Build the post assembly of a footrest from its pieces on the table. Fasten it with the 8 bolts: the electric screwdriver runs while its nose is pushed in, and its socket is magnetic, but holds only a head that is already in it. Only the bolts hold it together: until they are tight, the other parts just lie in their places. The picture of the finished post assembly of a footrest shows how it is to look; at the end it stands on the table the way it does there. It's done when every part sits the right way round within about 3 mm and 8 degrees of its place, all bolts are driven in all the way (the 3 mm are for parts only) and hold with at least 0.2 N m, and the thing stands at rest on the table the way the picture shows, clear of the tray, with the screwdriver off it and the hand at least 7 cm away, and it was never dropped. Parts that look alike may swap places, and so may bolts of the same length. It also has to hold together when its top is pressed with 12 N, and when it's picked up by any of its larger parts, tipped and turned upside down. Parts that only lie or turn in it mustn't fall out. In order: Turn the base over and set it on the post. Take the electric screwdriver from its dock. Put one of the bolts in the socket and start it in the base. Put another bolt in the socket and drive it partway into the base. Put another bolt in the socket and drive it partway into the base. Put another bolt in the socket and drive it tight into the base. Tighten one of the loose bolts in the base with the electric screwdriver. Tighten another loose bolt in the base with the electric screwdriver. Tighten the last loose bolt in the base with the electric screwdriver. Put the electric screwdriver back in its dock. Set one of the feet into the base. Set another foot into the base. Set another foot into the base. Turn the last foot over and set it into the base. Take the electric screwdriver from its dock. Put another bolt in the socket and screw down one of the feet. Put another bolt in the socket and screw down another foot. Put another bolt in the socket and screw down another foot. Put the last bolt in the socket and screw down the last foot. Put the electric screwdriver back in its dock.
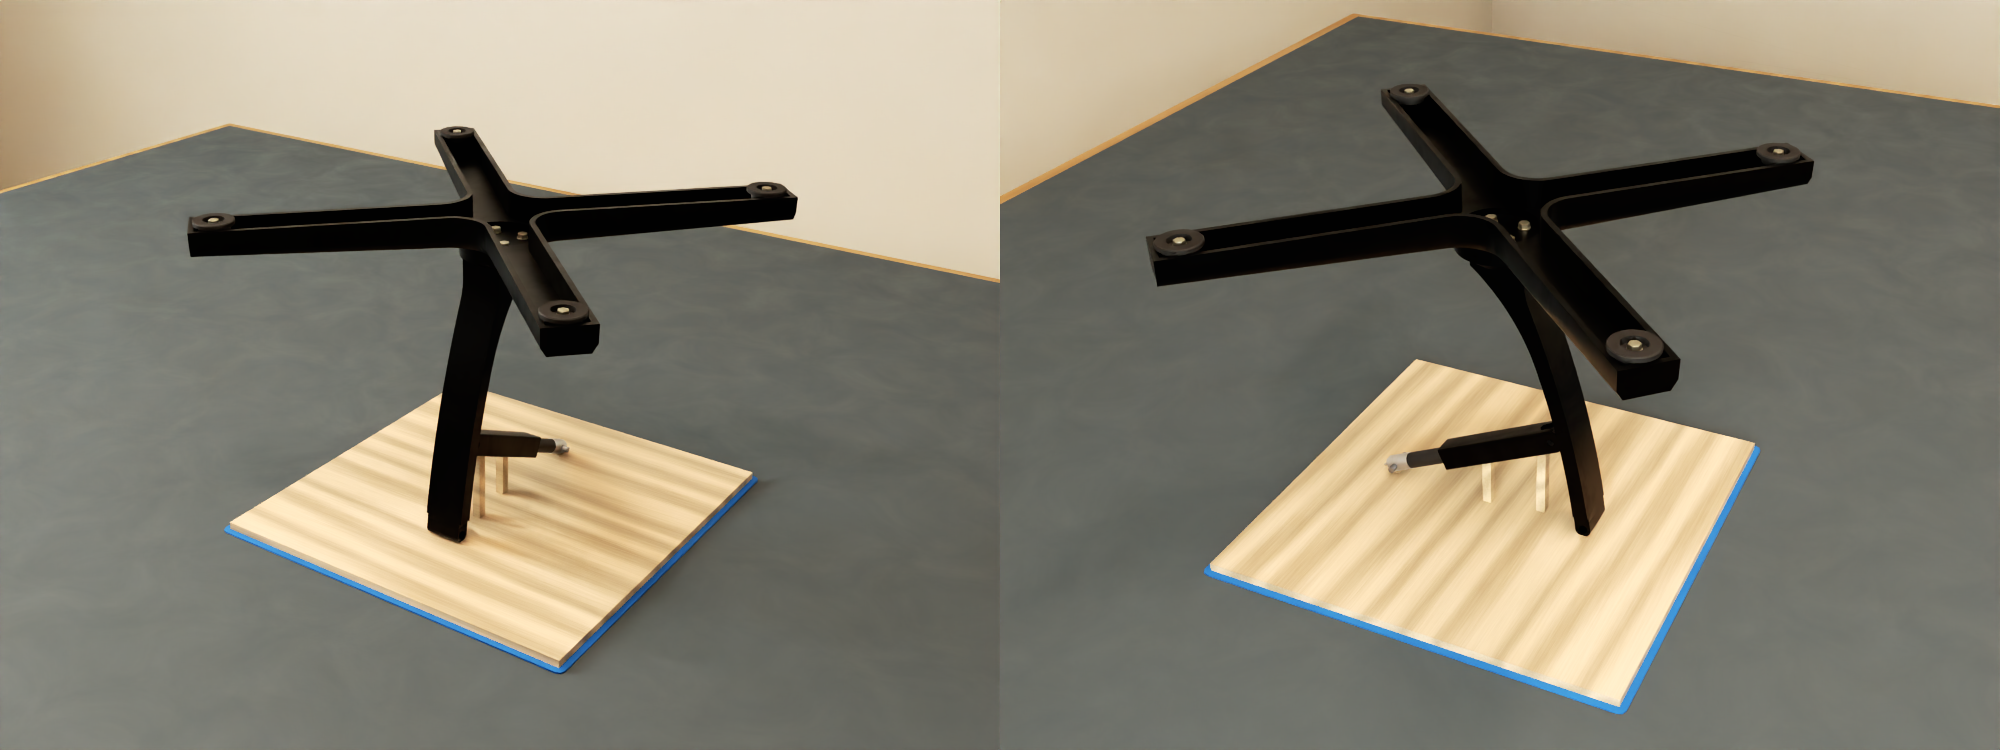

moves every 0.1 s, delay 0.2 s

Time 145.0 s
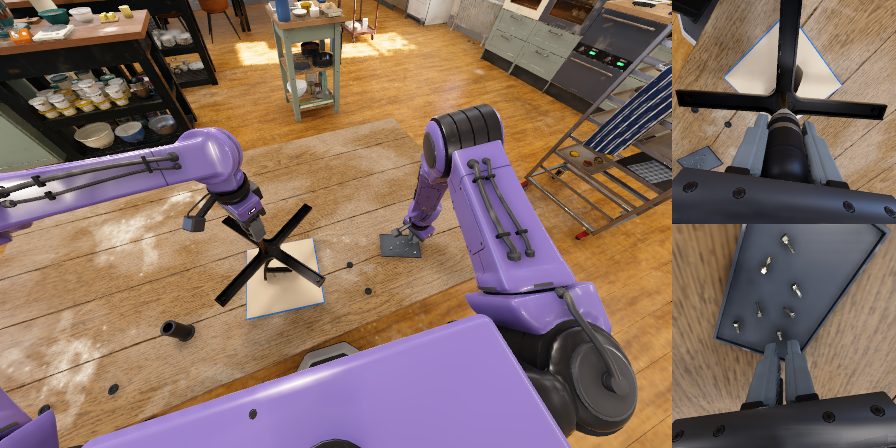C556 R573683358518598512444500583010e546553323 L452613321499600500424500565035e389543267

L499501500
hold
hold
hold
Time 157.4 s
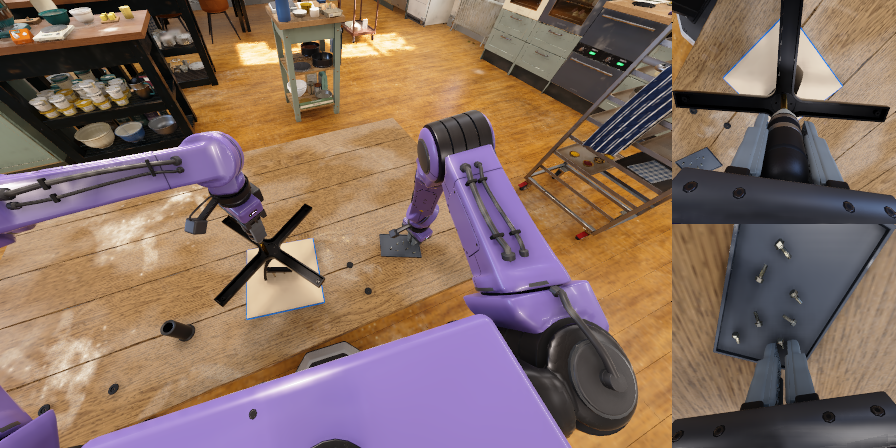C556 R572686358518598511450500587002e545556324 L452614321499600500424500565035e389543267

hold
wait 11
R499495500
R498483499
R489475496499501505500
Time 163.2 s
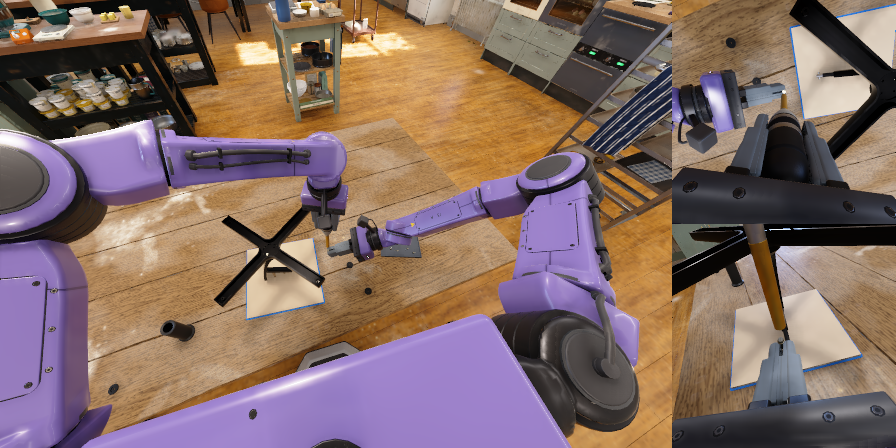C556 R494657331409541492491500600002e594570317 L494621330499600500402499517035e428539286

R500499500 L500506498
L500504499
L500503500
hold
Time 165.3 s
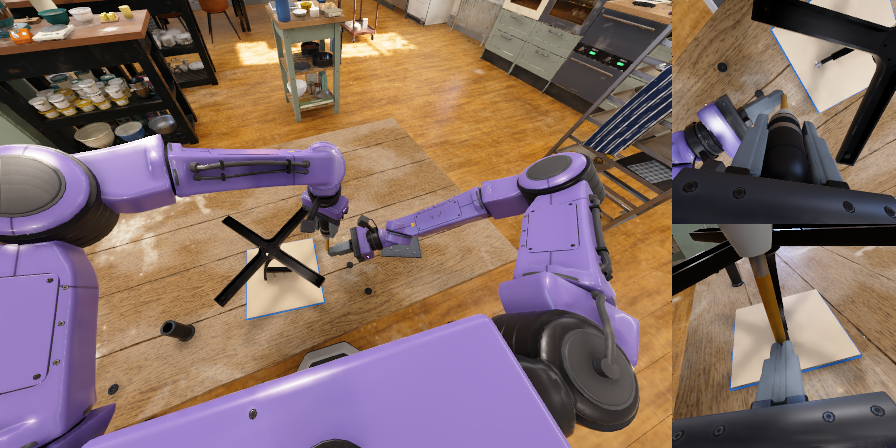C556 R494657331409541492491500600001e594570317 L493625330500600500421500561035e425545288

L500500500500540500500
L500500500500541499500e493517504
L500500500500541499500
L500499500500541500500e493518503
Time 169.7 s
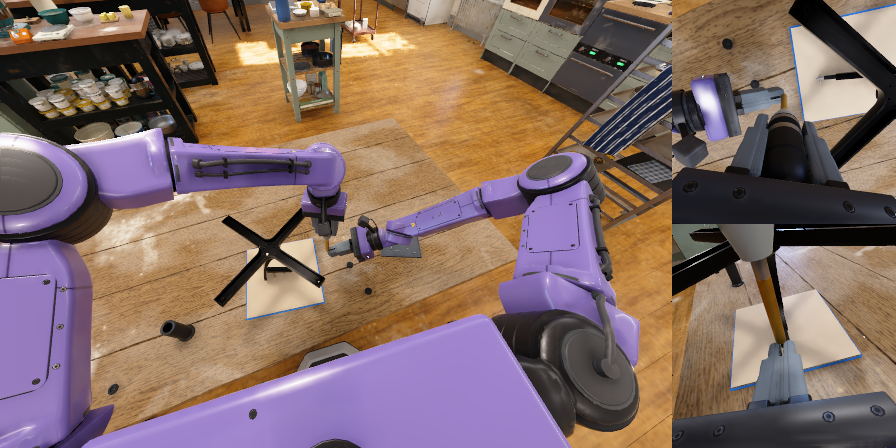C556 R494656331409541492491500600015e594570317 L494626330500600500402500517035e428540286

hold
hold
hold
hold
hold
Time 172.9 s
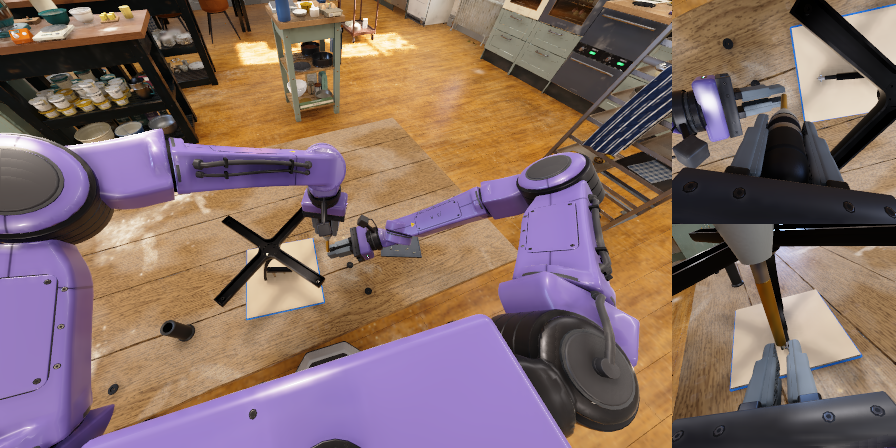C556 R494657331409541492491500600013e594570317 L494626330500600500402500517035e428540286

hold
hold
hold
hold
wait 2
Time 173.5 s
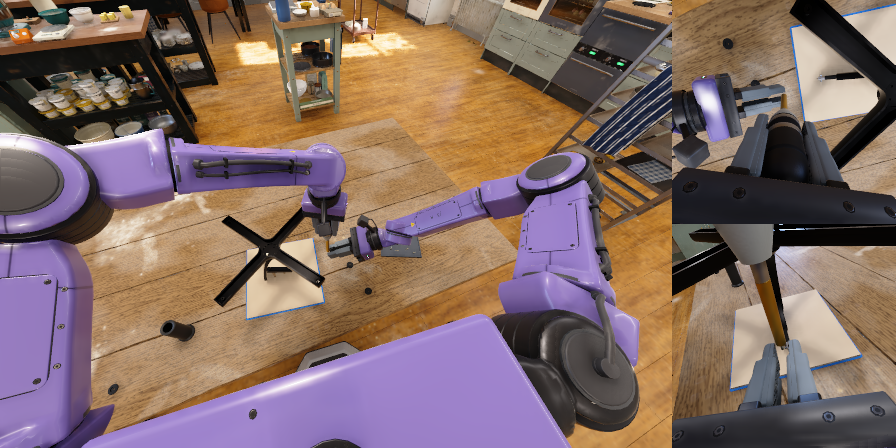C556 R494657331409541492491500600013e594570317 L494626330500600500402500517035e428540286

hold
hold
hold
hold
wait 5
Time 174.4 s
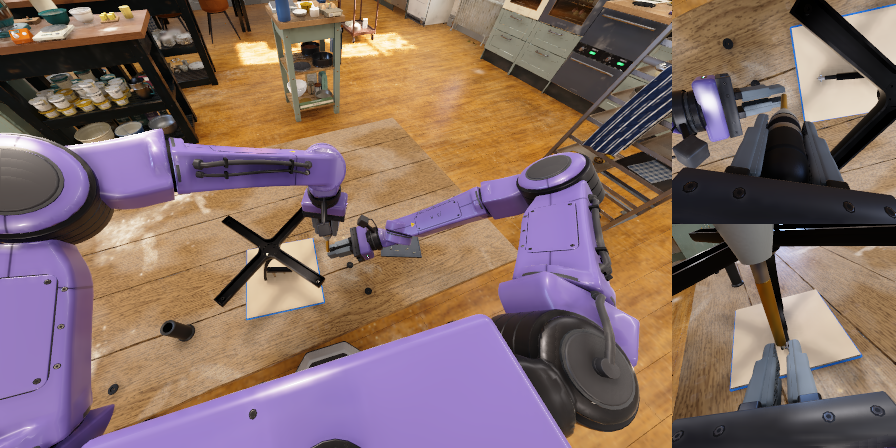C556 R494657331409541492491500600013e594570317 L494626330500600500402500517035e428540286

L500497500
L500492500e497500500
L500483500
L500466499
R502499499 L499450498500501500500
R512495500499501499500 L495441497500502500500e492477485
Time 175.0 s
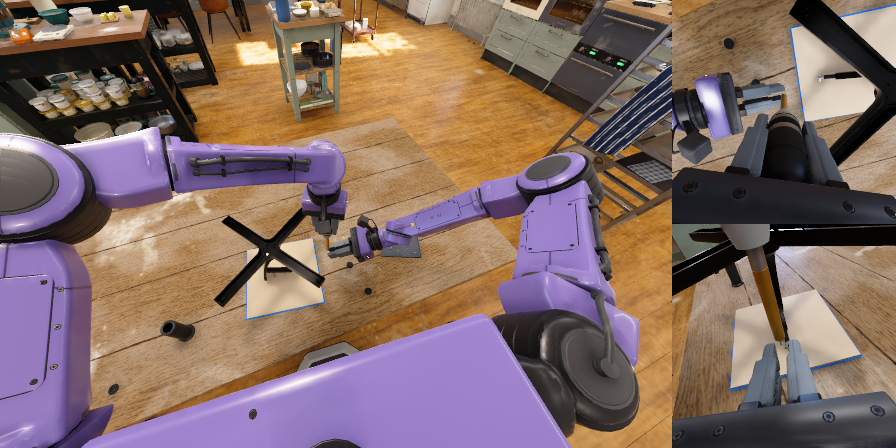C556 R494657331409541492491500600013e594570317 L494622330500600500402500517035e427539285

R522494501496502498500 L487443497500505500500
R526498504491504494500 L471458496500511500500
R525504506486506490500 L457475496500517500500
R521509507483508488500 L445489496500521500500e451505485
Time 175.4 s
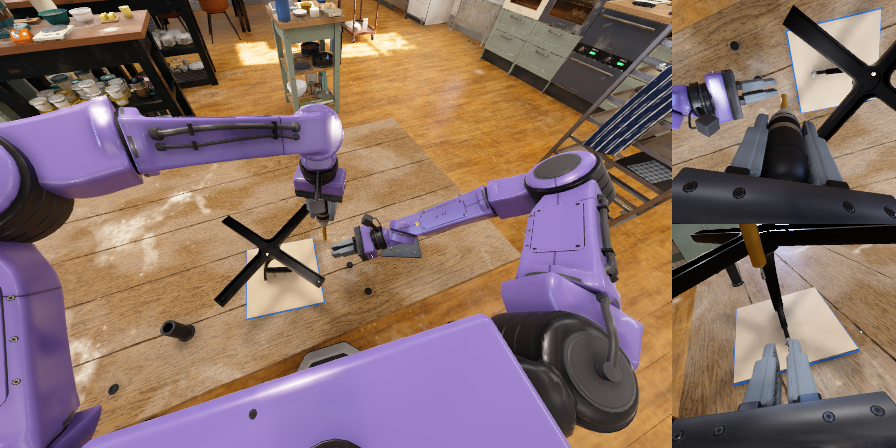C556 R500656332410544492494506600013e596567315 L488603329500600500403499524035e423532281

R518512508482509487500 L440496496499523500500
R517513508482510486500 L439499495499524500500
R517512508482511486500 L442501494500523501500e452515481
R518512508482512486500 L448502494500521501500
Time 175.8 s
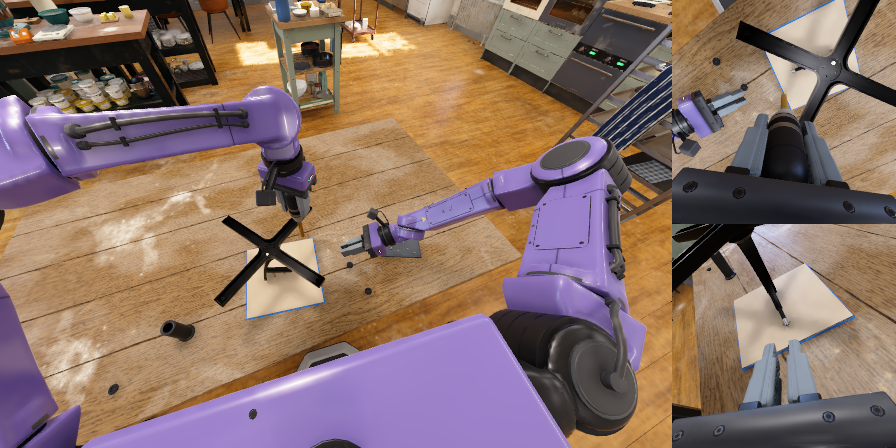C556 R507660334417554491506526596013e593561316 L470602328500600500412500548035e408534275

R519512508482512486500 L456504495500518501500
R519513508483512486500 L469507496499513500500
R519512508484513486503 L481509498
R520511508484514486500 L491507499
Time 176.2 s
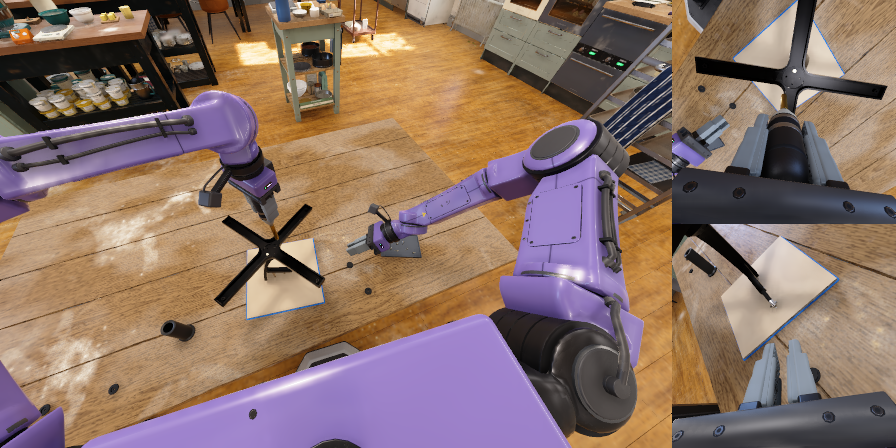C556 R512663336423563490521540589013e587555318 L458603327500600501422500562035e396539270

R521510508485514486496
R522510507485515486500
R522510507486515486500
R522509507486516486500
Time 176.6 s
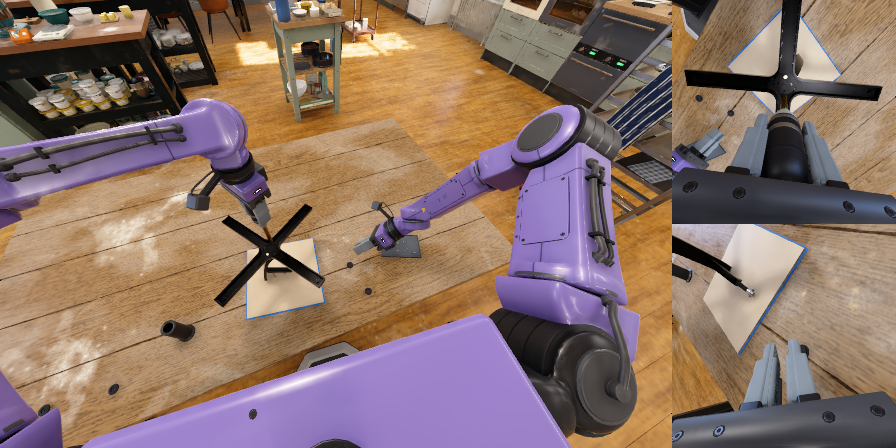C556 R519667339432572489541550576012e580551320 L455605326500600500423500564035e394540269

R522509507486516486500
R523507508487516486500
R524506508488517486500
R524505508488517486500
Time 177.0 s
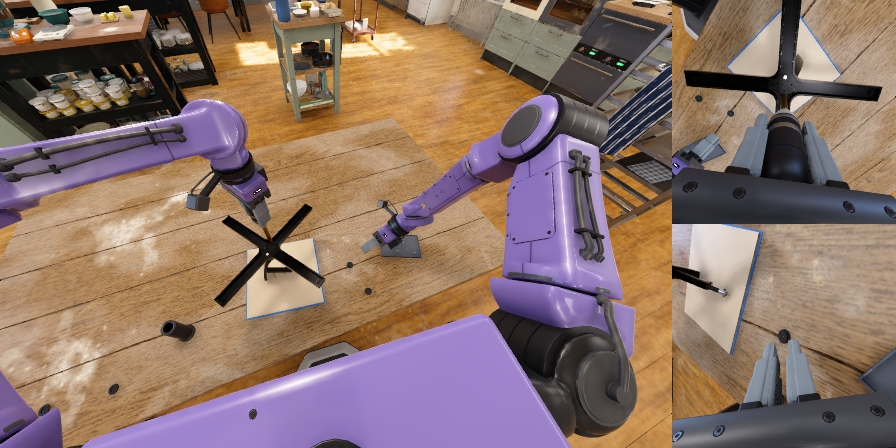C556 R526670341442580488561553559012e572547321 L455605326500600500423500564035e394540269

R524506507489517485503
R524506507489518485500
R524505508490518485495
R525504508491519486500
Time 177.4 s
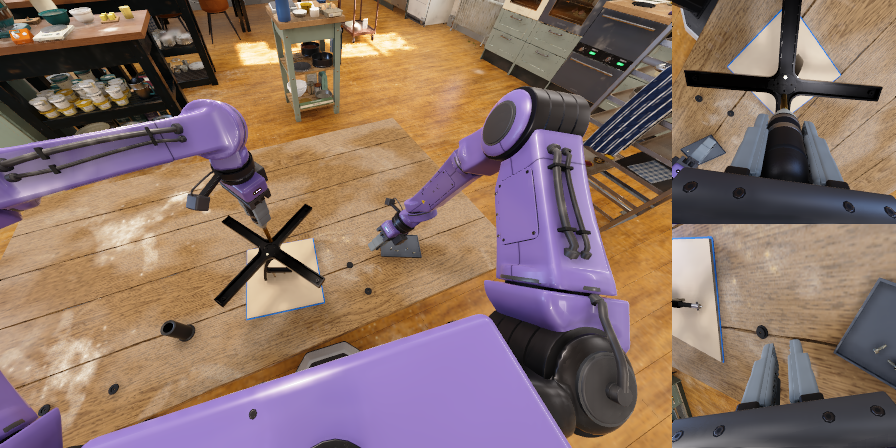C556 R535672344454588487581547536015e564545321 L455605326500600500423500564035e394540269

R525504507491519486500
R526503507492519486500
R526502507492519485500
R526501508493519485500
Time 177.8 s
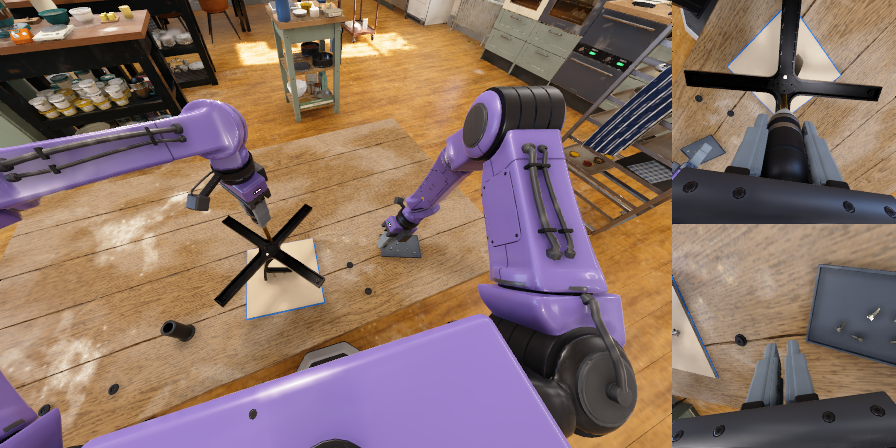C556 R542673346464592487591538515010e556545321 L455605326500600500423500564035e394540269

R526500508494520485500
R526500507495520486500
R526500507495520486500
R526500507496520486500
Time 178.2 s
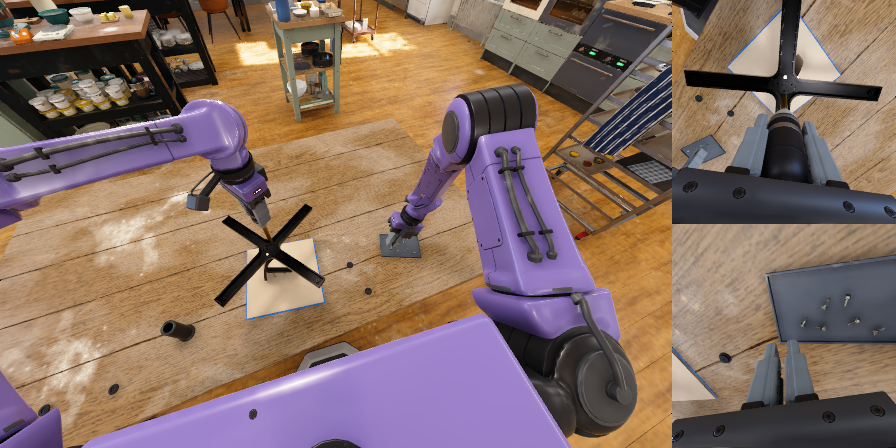C556 R551673348476596486597523492010e549545321 L455605326500600500423500564035e394540269

R526503507497520485500
R525511506497519486500e475520501
R522520505498517488500e471531502
R515524504499511492500
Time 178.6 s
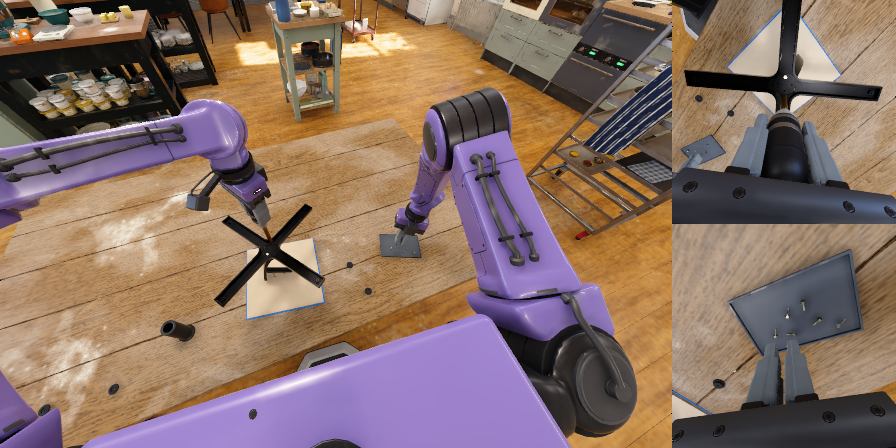C556 R559674350488598486595507470010e542548321 L455605326500600500423500564035e394540269

R508524503500506495500 L500499500
R504519502
R501514501
hold
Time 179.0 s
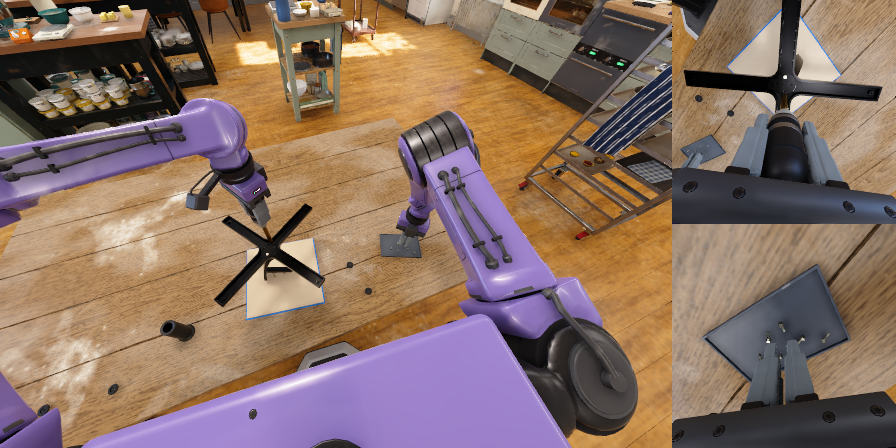C556 R563682351494599486592500460010e537557322 L455605326500600500423500564035e394540269

R500504500
hold
hold
hold
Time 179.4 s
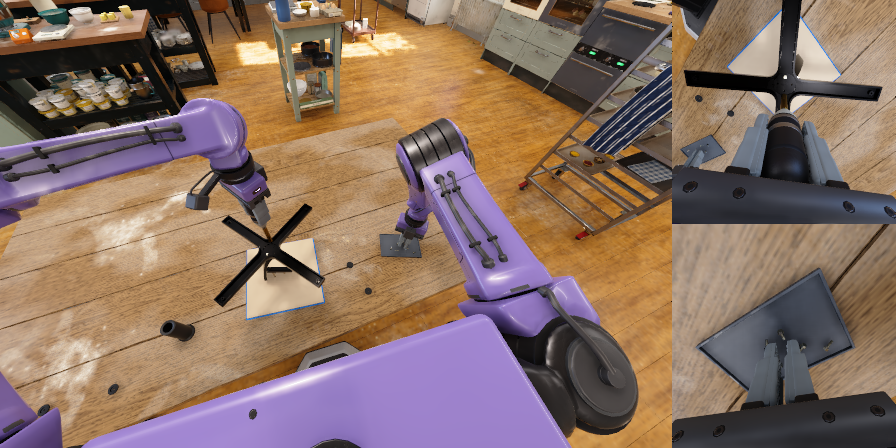C556 R563683351494599486592500460010e537559322 L455605326500600500423500564035e394540269

hold
hold
hold
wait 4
L500503500
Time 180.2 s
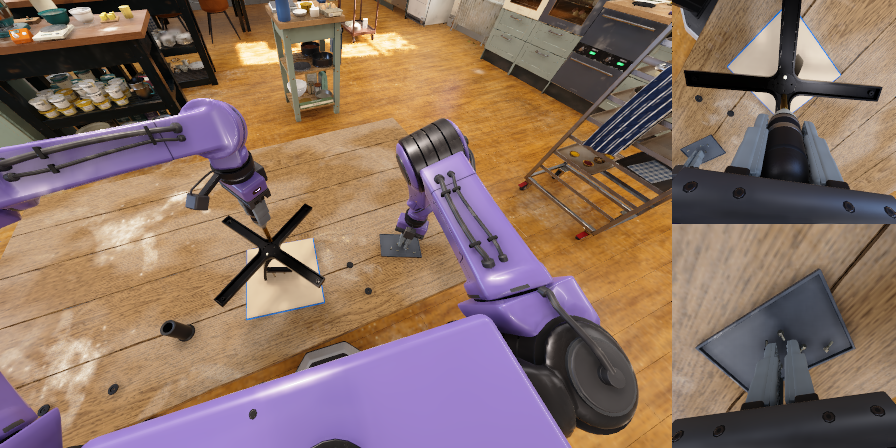C556 R563683351494599486592500460010e537559322 L455605326500600500423500564035e394540269

L501509500
L500513499
L500514499
L500511499
L500508500
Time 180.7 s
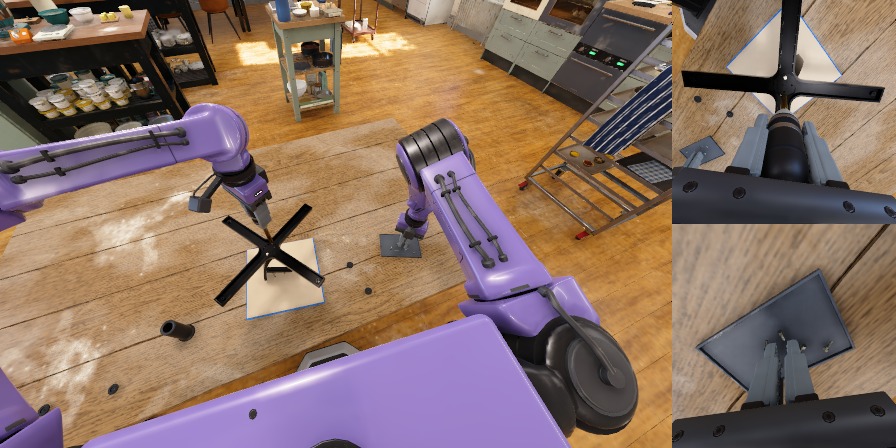C556 R563683351494599486592500460010e537559322 L455608326500600500423500564035e394541270

hold
hold
hold
hold
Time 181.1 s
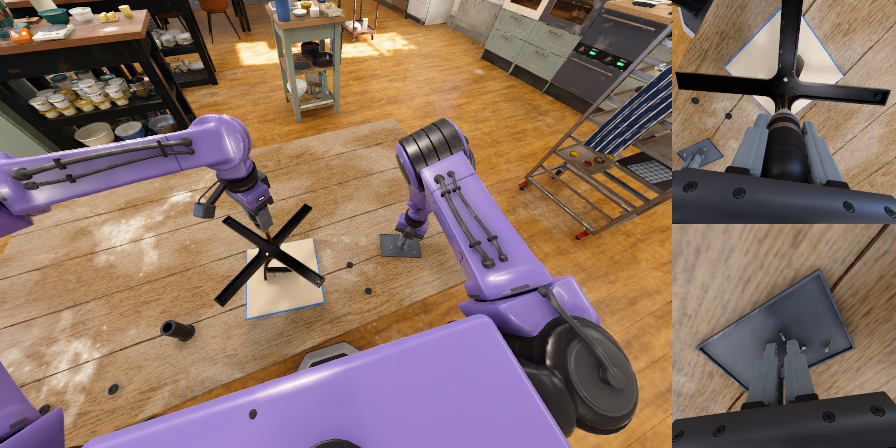C556 R563683351494599486592500460010e537559322 L455611326500600500423500564035e394542270

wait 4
L500500500
L500501500
L500502500
L499503500e498505501
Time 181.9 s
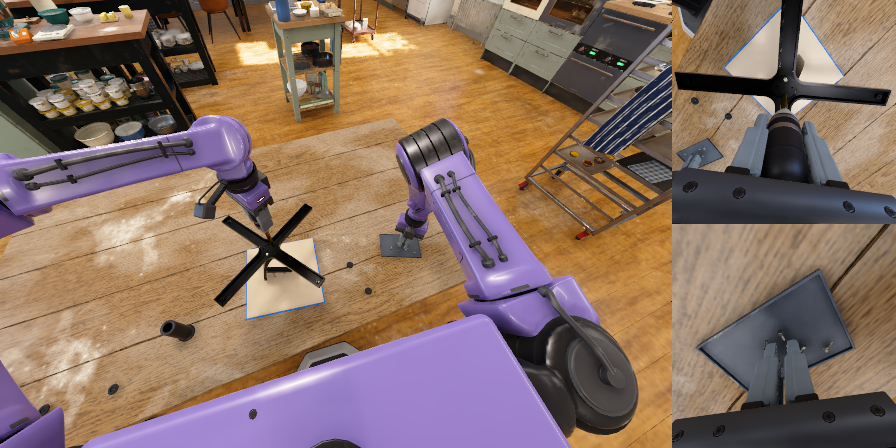C556 R563683351494599486592500460010e537559322 L455611327500600500423500564035e394542271

L499504500
L499504500
L500505499
L500506499
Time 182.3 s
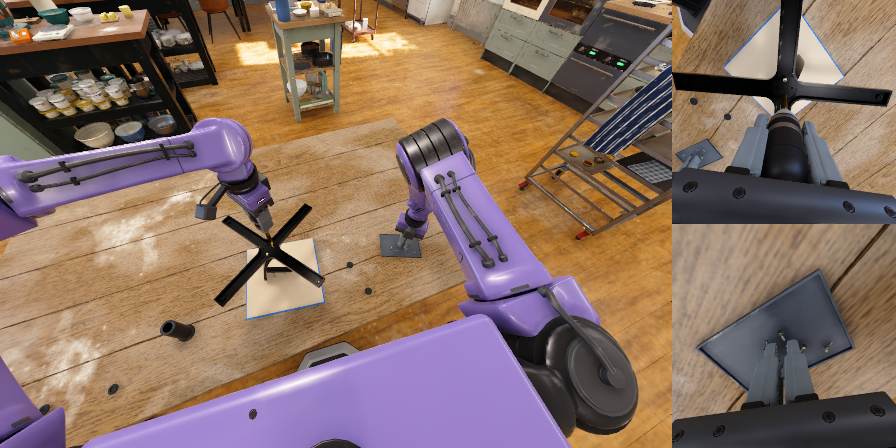C556 R563683351494599486592500460010e537559323 L455612327500600500423500564035e393543271

L500499500
hold
hold
hold
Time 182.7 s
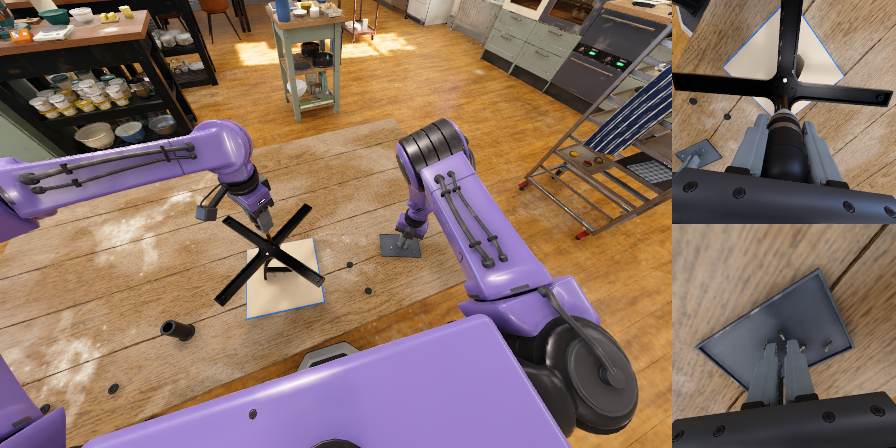C556 R563683351494599486592500460010e537559323 L455612327500600500423500564035e393543271

hold
hold
hold
hold
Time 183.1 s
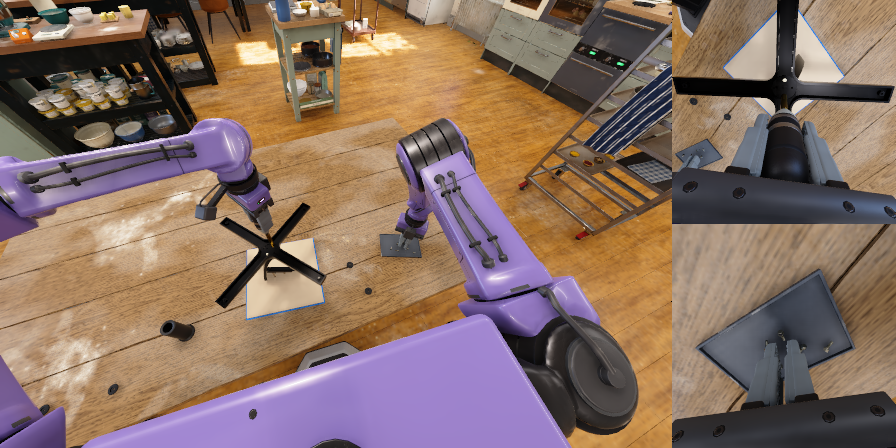C556 R563683351494599486592500460010e537559323 L455612327500600500423500564035e393543271

L500500499
L500501499
L500502499
L500503499
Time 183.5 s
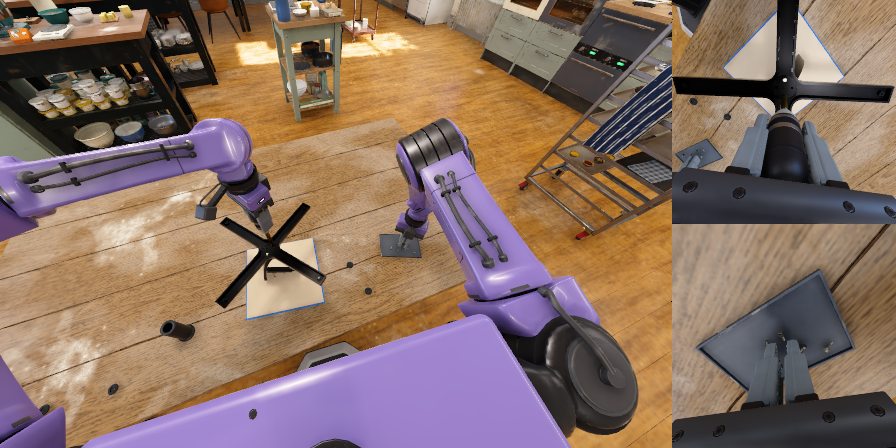C556 R563683351494599486592500460010e537559322 L455612327500600500423500564035e393543271

hold
hold
hold
hold
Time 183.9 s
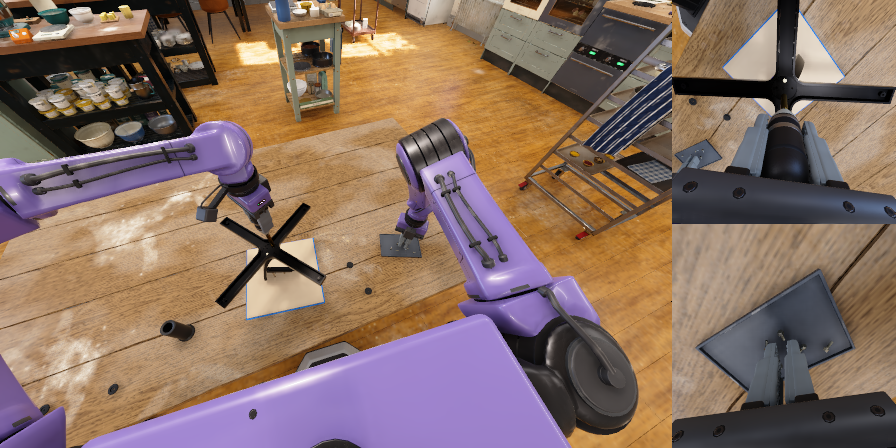C556 R563683351494599486592500460010e537559322 L455613327500600500423500564035e393544271

hold
hold
hold
hold
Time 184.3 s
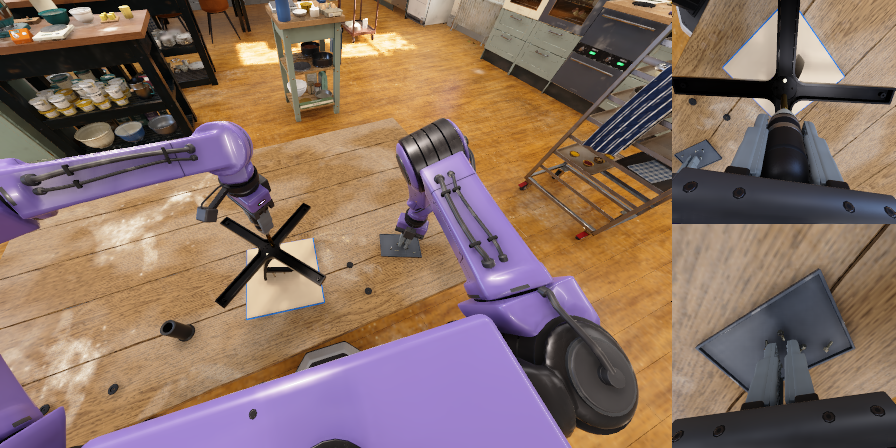C556 R563683351494599486592500460010e537559322 L455613327500600500423500564035e393544271

hold
hold
hold
hold
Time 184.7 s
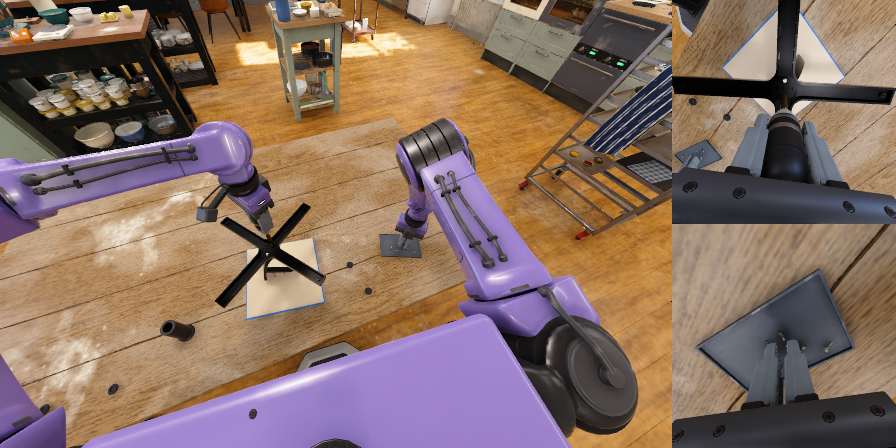C556 R563683351494599486592500460010e537559323 L455613327500600500423500564035e393544271

L500501500
L500502500
L500503500
L500504500
L500505500
L500505500
hold
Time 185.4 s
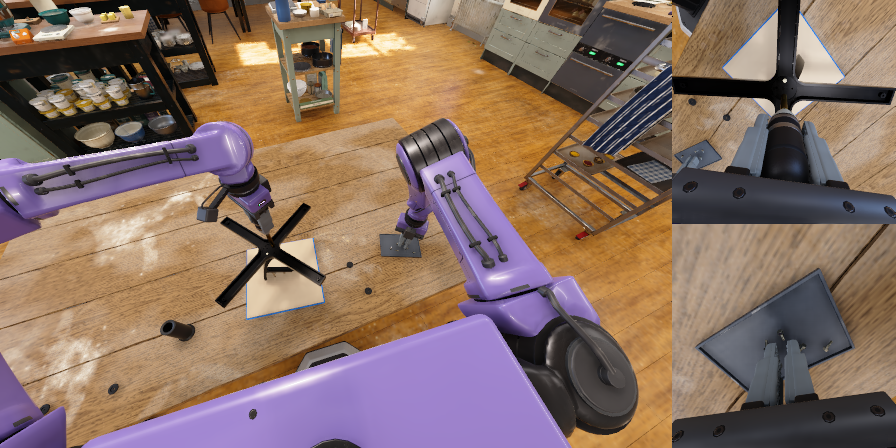C556 R563683351494599486592500460010e537559323 L455613327500600500423500564035e393544271

hold
hold
hold
hold
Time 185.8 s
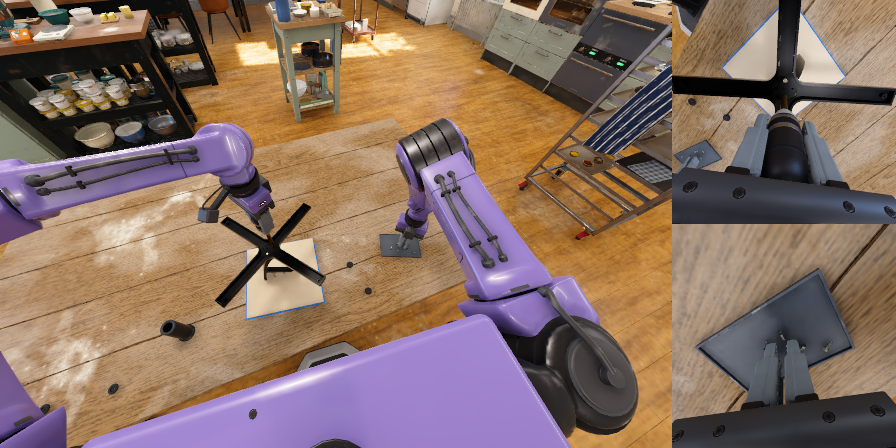C556 R563683351494599486592500460010e537559323 L455614327500600500423500564035e393544272

hold
hold
hold
hold
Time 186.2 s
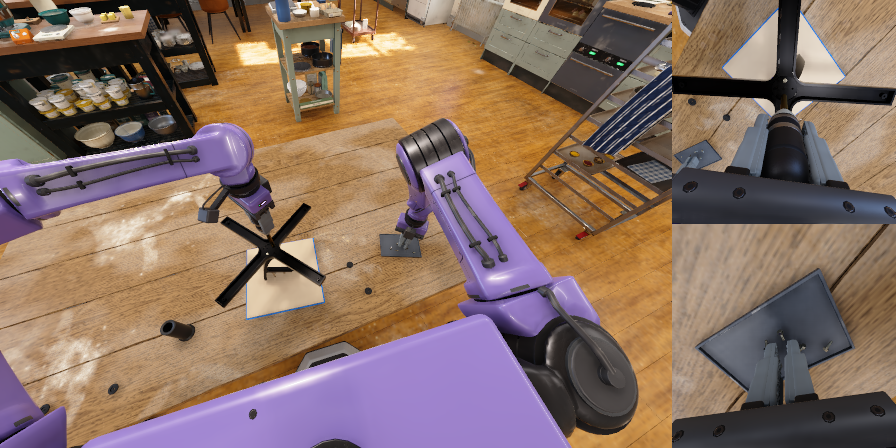C556 R563683351494599486592500460010e537559323 L455614327500600500423500564035e393544271

hold
hold
hold
hold
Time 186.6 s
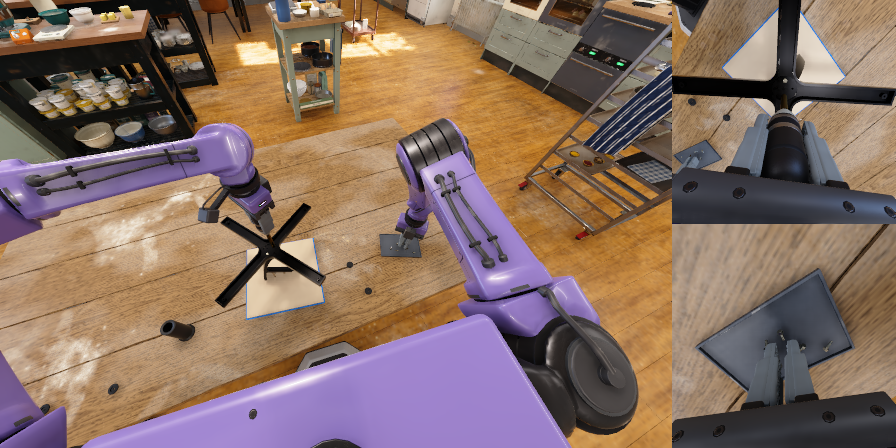C556 R563683351494599486592500460010e537559323 L455614327500600500423500564035e393544271

hold
hold
hold
hold
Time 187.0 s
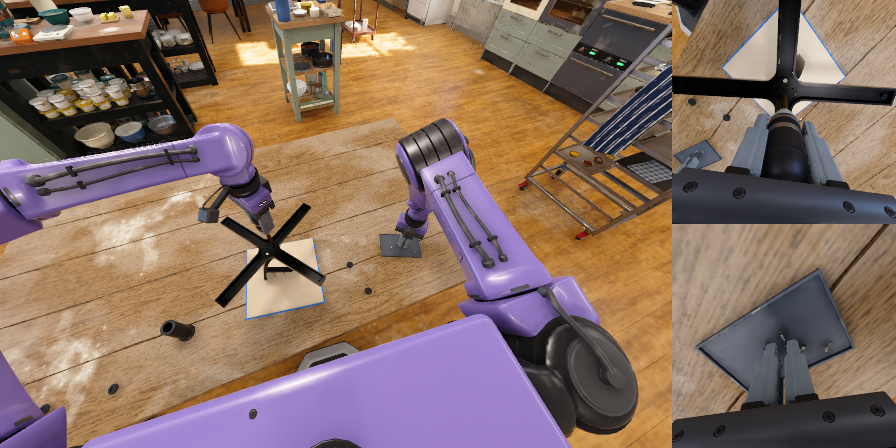C556 R563683351494599486592500460010e537559323 L455614327500600500423500564035e393544271

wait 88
R500500500500496500500
R500499500501492501500
R500499500501486502500
R500499500501480503500
R500499499502477503500
